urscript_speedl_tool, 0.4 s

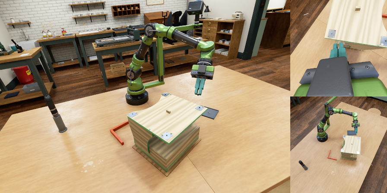R 214 352 611, -32 74 -60, -89 0 46, 6. Camera 1350, -4 50 86, 100 9 0

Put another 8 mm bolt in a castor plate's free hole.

speedl(in_tool([0.107, -0.021, 0.078, -0.65, 0.43, 0.58]), a=5)
rq_move(255)
